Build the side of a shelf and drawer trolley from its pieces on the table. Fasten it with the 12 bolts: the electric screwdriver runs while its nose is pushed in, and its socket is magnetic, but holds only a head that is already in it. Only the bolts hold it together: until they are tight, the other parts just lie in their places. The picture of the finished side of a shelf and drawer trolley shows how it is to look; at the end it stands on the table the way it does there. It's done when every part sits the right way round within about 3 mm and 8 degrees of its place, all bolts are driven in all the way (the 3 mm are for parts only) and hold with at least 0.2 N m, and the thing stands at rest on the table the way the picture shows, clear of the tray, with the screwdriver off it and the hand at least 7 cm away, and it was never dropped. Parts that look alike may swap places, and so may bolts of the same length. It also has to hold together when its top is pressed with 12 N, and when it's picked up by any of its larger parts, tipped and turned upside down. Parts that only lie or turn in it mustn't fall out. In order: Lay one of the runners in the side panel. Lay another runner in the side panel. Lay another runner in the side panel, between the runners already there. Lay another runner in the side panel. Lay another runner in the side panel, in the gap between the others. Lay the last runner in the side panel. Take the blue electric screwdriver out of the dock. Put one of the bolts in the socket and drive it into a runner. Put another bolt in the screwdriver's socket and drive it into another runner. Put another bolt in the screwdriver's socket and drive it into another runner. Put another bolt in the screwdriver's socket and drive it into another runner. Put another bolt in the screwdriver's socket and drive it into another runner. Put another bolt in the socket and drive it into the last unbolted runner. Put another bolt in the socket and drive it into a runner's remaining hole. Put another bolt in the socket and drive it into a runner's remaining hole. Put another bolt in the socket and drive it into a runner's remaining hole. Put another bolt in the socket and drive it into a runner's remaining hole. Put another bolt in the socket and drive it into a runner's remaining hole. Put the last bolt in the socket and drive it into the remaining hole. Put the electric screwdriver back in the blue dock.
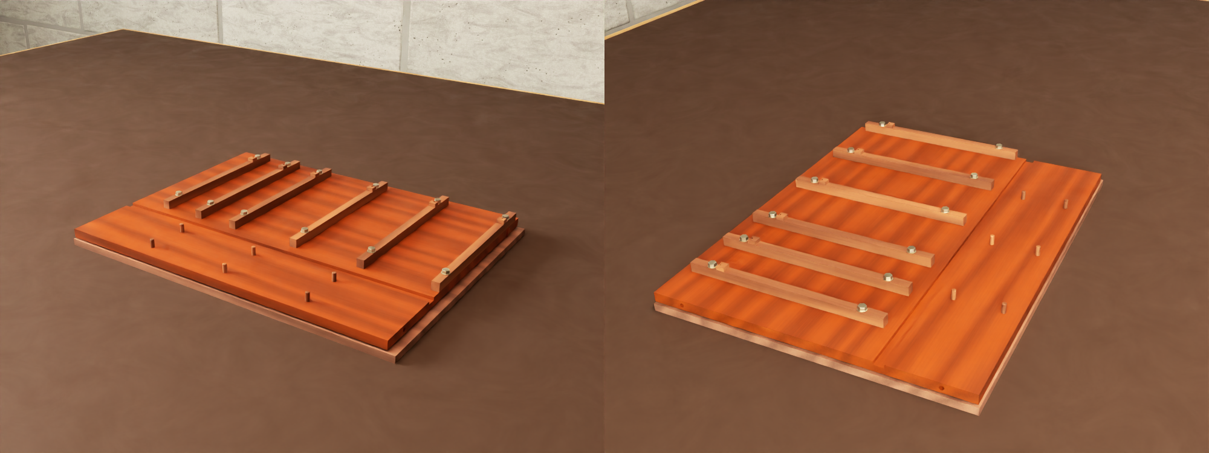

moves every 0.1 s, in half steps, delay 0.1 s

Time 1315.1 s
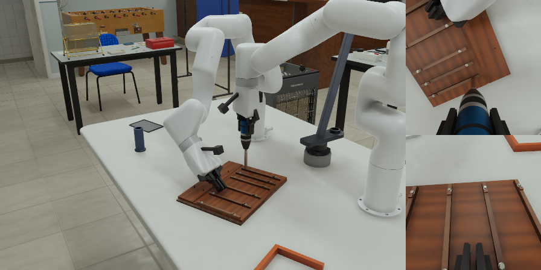C523 R511662530556567451434500424006e523546617 L535626567500600500452500588037e622530515

hold
hold
Re486506505
hold
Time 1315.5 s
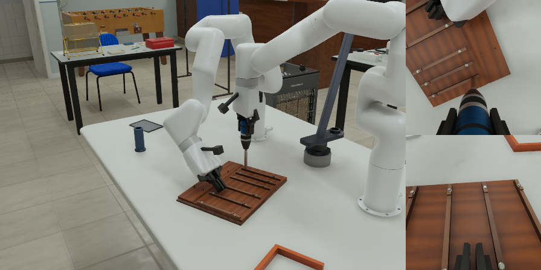C523 R511662530556567451434500424006e522546618 L535626567500600500452500588037e622530515

hold
R501510502 L500502500
L497492500
R501508502 L496486501
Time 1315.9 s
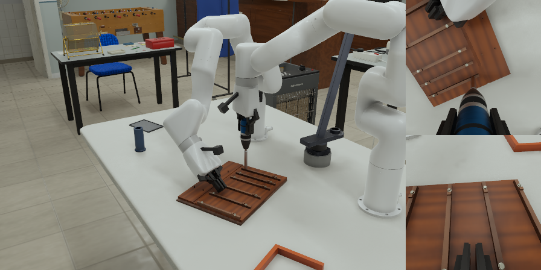C523 R511662530556567451434500424006e522546618 L535625567500600500452500588037e622530515

L497478500
L498460501
L500448500
L500460500
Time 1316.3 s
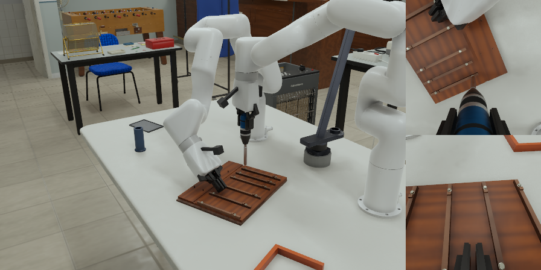C523 R511662530556567451434500424006e522546618 L534620567500600500452500588037e624530516

hold
hold
hold
hold
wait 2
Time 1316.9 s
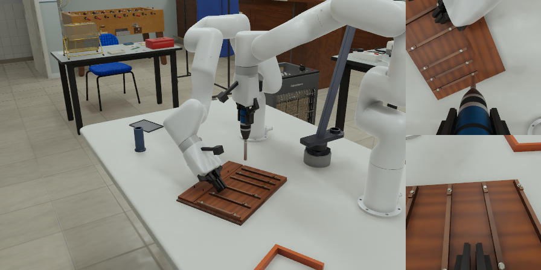C523 R511662530556567451434500424006e522546618 L534616567500600500452500588037e626530516

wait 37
L510498494
L529498482
L552502468e577502518
L568506453
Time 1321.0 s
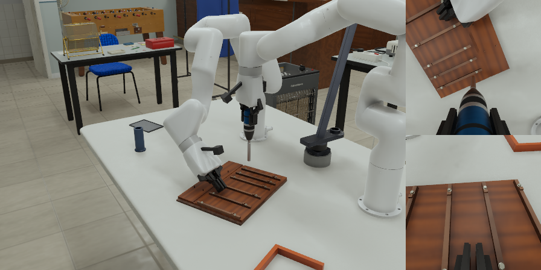C523 R511662530556567451434500425006e522546618 L539616564500600500452500588037e630530518

L576510444
L574510448
L565510453
L550506463
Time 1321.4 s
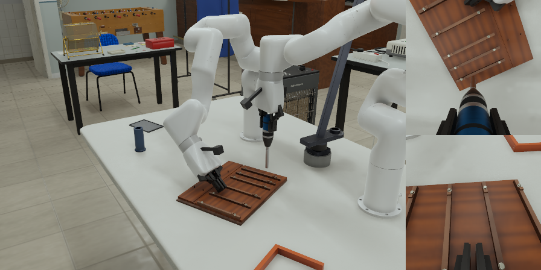C523 R511662530556567451434500425006e522546618 L554619553500600500452500588037e651533521

L528502478
hold
hold
hold
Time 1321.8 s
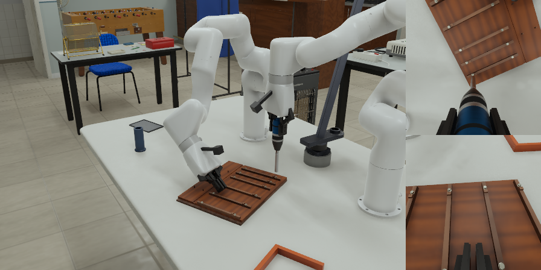C523 R511662530556567451434500425006e522546618 L559620549500600500452500588037e660536521

hold
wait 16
L500502497
L499510496
L499514496
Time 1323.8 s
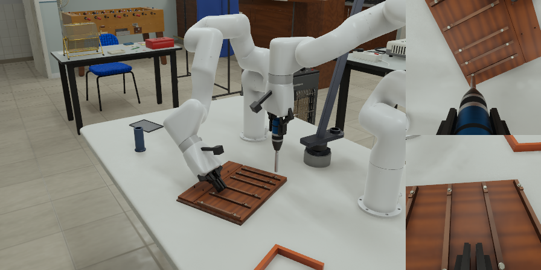C523 R511662530556567451434500425006e522546618 L559620549500600500452500588037e660536521

L499514498
L500510500
L503508500
hold
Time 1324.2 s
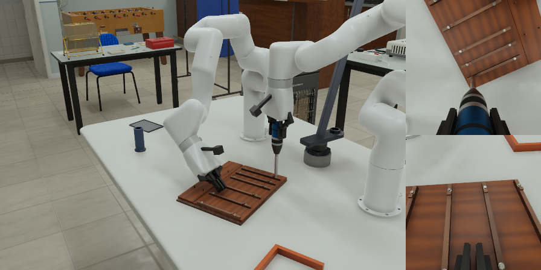C523 R511662530556567451434500425006e522546618 L559623549500600500452500588037e659535521

hold
hold
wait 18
L500500500
L500504500
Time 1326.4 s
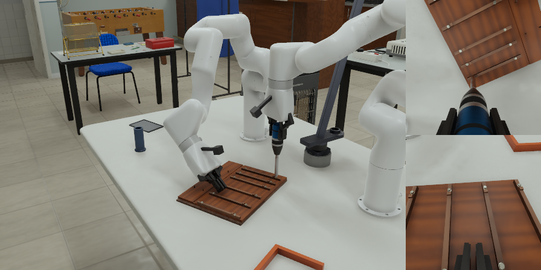C523 R511662530556567451434500425006e522546618 L559624549500600500452500588037e659535521

hold
L502502499
L502502499
hold
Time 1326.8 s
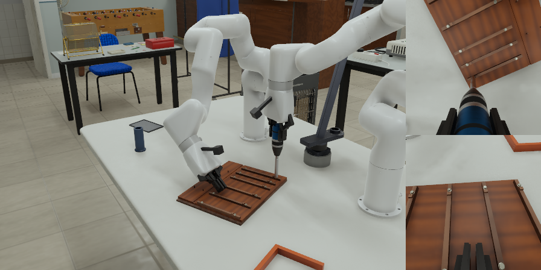C523 R511662530556567451434500425006e522546618 L559625549500600500452500588037e659535521

L504506499
L504508499
L504510499
L503510497
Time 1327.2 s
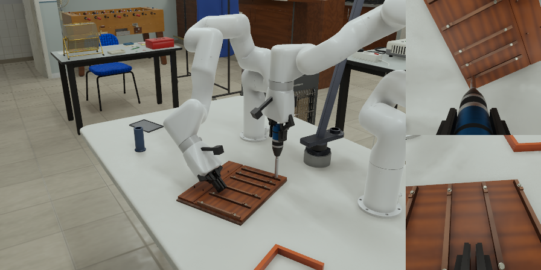C523 R511662530556567451434500425006e522546618 L559625549499600500452500588037e660536521

L503510497
hold
L504510499
hold
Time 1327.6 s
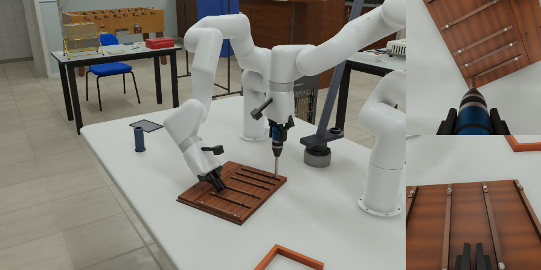C523 R511662530556567451434500425006e522546618 L559626549499600501452499588037e660536521

hold
hold
L503508497
hold
hold
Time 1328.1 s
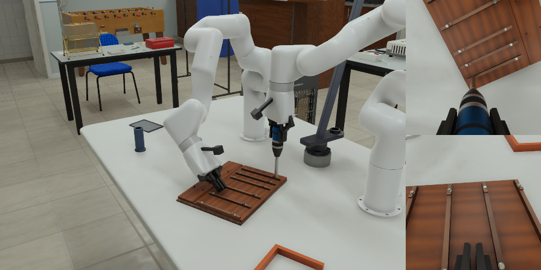C523 R511662530556567451434500425006e522546618 L559626549499600500452499588037e660536521

L503508497
hold
hold
hold
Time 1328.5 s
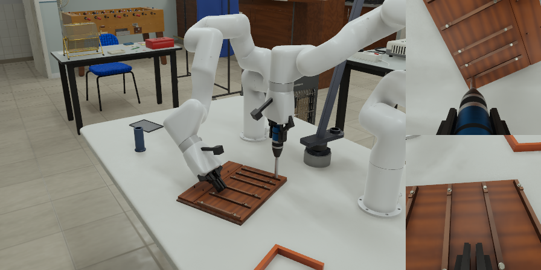C523 R511662530556567451434500425006e522546618 L559626549499600500452499588037e659536521

L503510497
hold
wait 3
Le490492480
hold
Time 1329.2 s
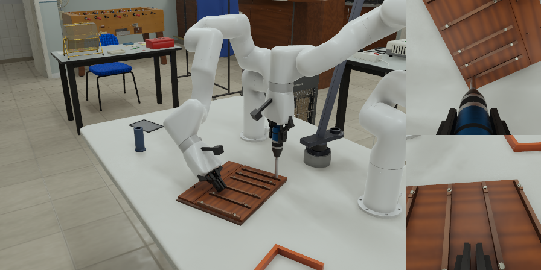C523 R511662530556567451434500425006e522546618 L559626549499600500452499588037e659535521

hold
hold
hold
hold
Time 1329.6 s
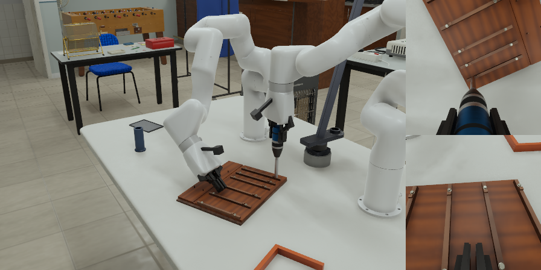C523 R511662530556567451434500425006e522546618 L559626549499600500452499588037e658535518

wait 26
L503506497
L500498500
L496490501
L496486501
L498472501
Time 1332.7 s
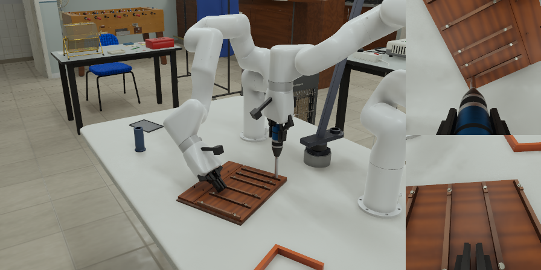C523 R511662530556567451434500425006e522546618 L559625549500600500452500588037e658534518

L498452501
L500450500
L499468498
hold
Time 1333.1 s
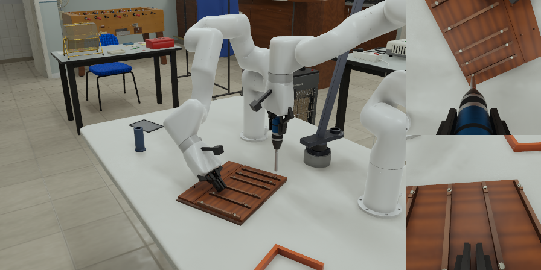C523 R511662530556567451434500425006e522546618 L559618549500600500452500588037e660535518

hold
hold
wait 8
R501498502500500500540
R504474502500500500540
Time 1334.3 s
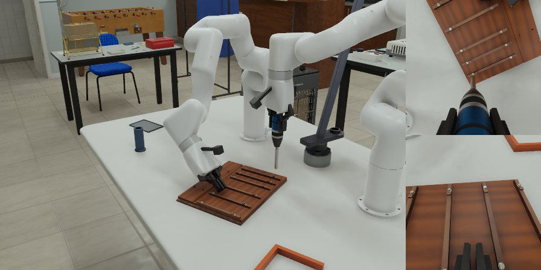C523 R511662530556567451434500425006e522546618 L559616549500600500452500588037e660535518

R501446502503506497540
R494424502508514491540
R492428512517524480540 L497490500500506500500
R486434512522536470540 L494476500500520500500
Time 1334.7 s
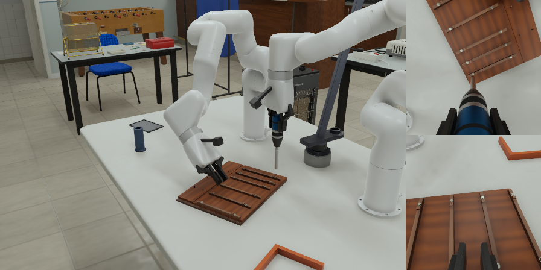C523 R511652531556567450431504428021e526541623 L559616549500600500452500588037e660535518

R488446511526544463536 L478470496500534500500
R488454513528546459500 L454482490500544500500
R486454512528544459500 L434496486500550500500
R486460515530544458500 L426500485500552500500
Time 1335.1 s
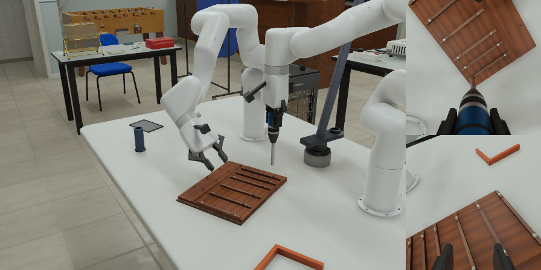C523 R508640533556562445418534455046e530537629 L554612548500600500473500596037e655533517

R485462516530544455500 L420496485501554502500
R479464521528542456500 L420494485501554502500
R474472525528542454500 L417494488501554502500
R474478525528540454500 L420496488500552500500
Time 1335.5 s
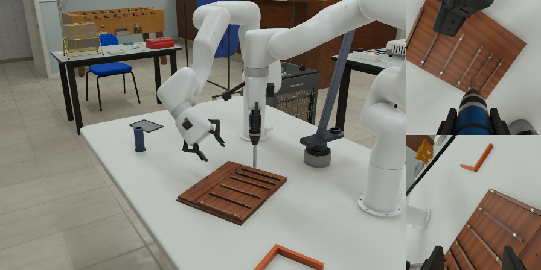C523 R505632537556557440425565492066e533534634 L537612545500600501513499599037e638530514

R474486528529540451500 L420500485498554501500
R471486531527538452500 L420500485500552503500
R471490536529536451500 L420500485501554502500
R469490538529536451500 L419498484501554502500
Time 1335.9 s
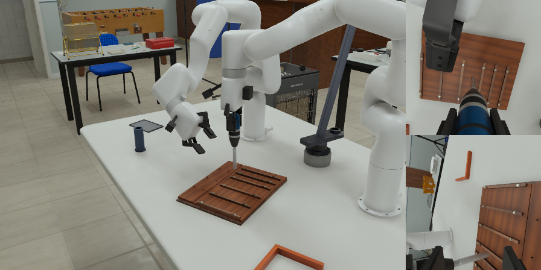C523 R499628543556550434454585526066e533534636 L521612542500600500550500587037e621530512

R471492536527534452500 L424498487501552502500
R466492538527534449500 L427496487501552502500
R467492535527530449500 L440496483501542502500
R467492535527528449500 L455496489500530503500
